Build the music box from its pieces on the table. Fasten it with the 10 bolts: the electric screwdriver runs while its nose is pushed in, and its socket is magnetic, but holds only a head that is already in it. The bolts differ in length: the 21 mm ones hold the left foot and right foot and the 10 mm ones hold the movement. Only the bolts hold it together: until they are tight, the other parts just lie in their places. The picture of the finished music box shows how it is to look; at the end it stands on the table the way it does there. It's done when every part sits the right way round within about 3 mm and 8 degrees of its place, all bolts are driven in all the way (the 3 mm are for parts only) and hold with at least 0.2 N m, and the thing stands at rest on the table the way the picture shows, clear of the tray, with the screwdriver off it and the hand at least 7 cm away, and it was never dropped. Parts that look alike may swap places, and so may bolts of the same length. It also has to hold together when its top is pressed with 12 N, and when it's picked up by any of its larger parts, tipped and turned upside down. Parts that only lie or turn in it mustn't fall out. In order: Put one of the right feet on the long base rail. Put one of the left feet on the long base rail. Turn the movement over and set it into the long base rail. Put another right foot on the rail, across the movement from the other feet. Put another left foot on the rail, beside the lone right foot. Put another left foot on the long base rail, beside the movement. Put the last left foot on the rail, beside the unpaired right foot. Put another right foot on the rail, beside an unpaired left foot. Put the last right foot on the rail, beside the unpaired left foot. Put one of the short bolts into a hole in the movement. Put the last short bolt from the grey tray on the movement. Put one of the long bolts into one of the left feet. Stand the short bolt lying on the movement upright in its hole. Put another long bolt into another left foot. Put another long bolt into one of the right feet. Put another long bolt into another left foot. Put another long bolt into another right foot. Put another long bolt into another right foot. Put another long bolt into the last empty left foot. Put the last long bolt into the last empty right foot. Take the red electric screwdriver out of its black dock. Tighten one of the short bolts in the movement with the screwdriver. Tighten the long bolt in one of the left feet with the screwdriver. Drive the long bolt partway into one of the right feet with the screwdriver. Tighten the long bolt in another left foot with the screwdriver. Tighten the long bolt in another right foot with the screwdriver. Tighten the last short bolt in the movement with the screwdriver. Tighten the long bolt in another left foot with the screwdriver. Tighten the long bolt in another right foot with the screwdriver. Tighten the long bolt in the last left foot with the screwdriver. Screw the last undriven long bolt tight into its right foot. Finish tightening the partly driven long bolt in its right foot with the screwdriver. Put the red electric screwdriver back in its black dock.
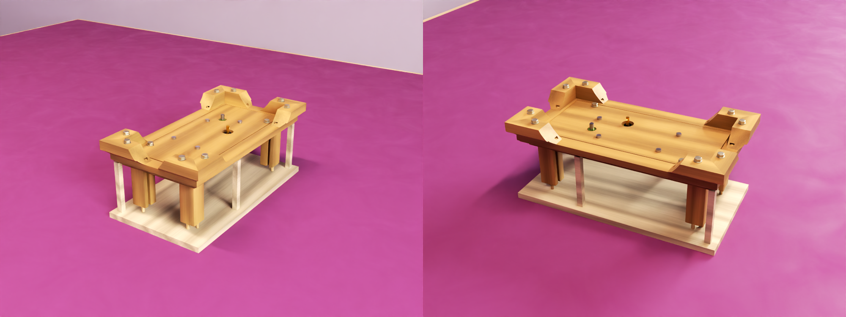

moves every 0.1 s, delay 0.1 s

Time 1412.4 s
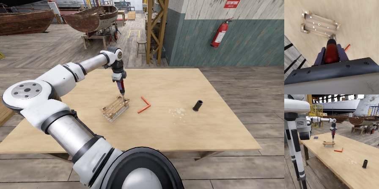C547 R463611371499600500515500599036e427550289 E500546

R499497502
R499498503
R499498502
R499498502
R499498502
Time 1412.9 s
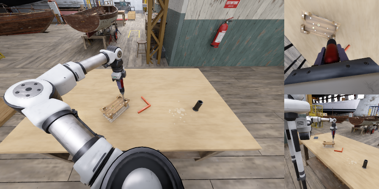C547 R463611372499600500515500599036e427550289 E500546

R500499503
hold
R500500502
hold
hold
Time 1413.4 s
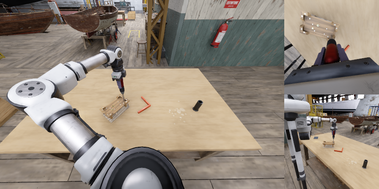C547 R462611374499600500515500599036e428550290 E500546

hold
R500498500
hold
Re506482498
hold
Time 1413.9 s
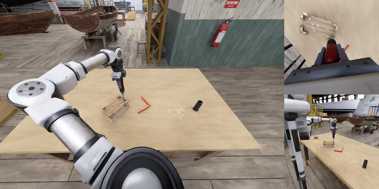C547 R462611374499600500515500599036e428550290 E500546

hold
hold
hold
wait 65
R500498499
R501495498
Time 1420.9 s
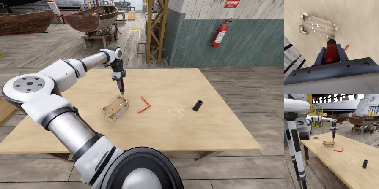C547 R462611374499600500515500599036e429546290 E500546

R501490497
R500485497
R502483499
R506484501
R511488501
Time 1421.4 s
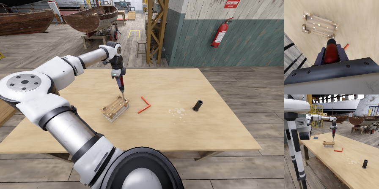C547 R463605373499600500515500599036e430544289 E500546

R513493501
R512496501
hold
hold
R500499500
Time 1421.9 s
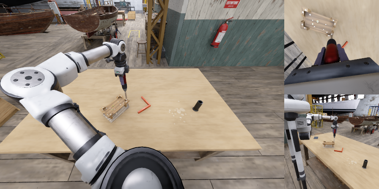C547 R468603373499600500515500599036e432542291 E500546

hold
Re502495498
hold
hold
hold
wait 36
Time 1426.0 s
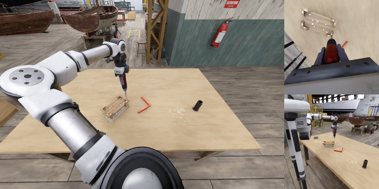C547 R468603373499600500515500599036e432541290 E500546

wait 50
R500499500
R498502500
R496505501
R497505501
R499504500
R500503500
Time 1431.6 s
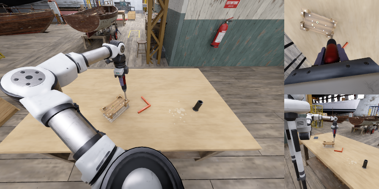C547 R467605374499600500515500599036e432542291 E500546

R500503500
R500502500
R500501499
R500500499
R500500500
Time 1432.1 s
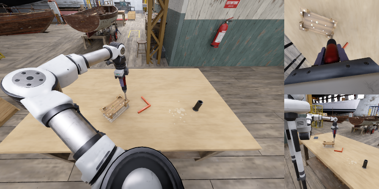C547 R467607373499600500515500599036e432542291 E500546

R500501500
hold
hold
hold
hold
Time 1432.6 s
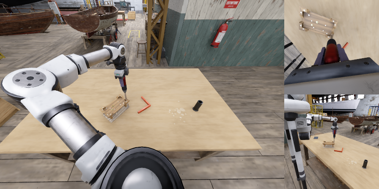C546 R467607374499600500515500599036e432543291 E500546

hold
Re502493499
hold
hold
R500501500
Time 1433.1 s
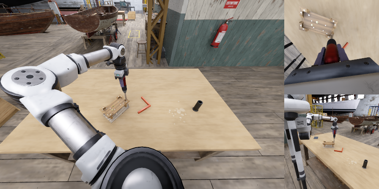C546 R467608374499600500515500599036e432541291 E500546

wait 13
R500502500
R500503500
R500503500
R500503500
hold
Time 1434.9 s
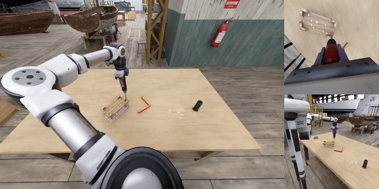C546 R467608374499600500515500599036e432542291 E500546

R500503500
R499503500
hold
R500503500
R500503500500500500500
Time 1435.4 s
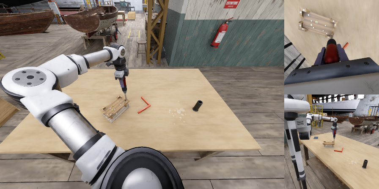C546 R467609374499600500515500599036e432542291 E500546

hold
R499504500
hold
hold
hold
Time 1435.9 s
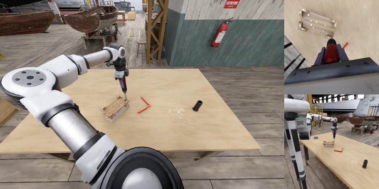C546 R467609374499600500515500599036e432542291 E500546

hold
R500504500
hold
hold
hold
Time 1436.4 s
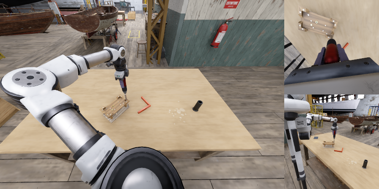C546 R467610374499600501515500599036e432542291 E500546

R500504501
hold
hold
hold
R499504500
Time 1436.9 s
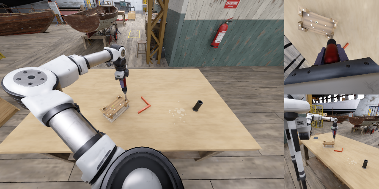C546 R467610374499600500515500599036e432542291 E500546

hold
hold
hold
R500504500
hold
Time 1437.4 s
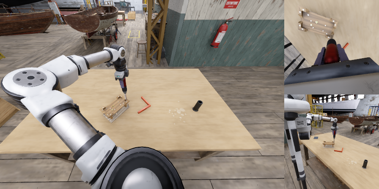C546 R467610374499600500515500599036e432542291 E500546

hold
hold
hold
hold
hold
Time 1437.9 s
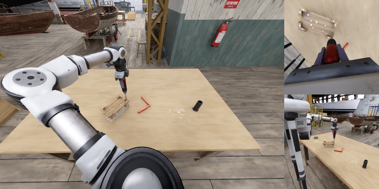C546 R467610374499600501515500599036e432542291 E500546

hold
Re509486499
hold
hold
hold
hold
